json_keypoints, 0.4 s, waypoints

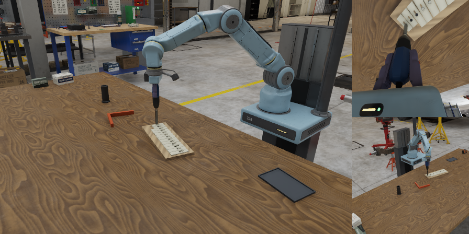R 629 -232 168, 0 0 -100, 71 71 0, 28. Base. Camera 1269 695 551, -58 -71 -40, -78 63 0
{"arm": {"points": [629.3, -232.5, 288.4, 612.1, -249.5, 168.4, 646.2, -215.2, 168.4]}, "base": [0.0, 0.0, 0.000]}

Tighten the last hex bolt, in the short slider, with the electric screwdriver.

{"arm": {"points": [630.0, -233.4, 285.2, 622.7, -240.5, 165.2, 636.9, -226.2, 165.2]}, "base": [0.2, 0.7, 0.000]}
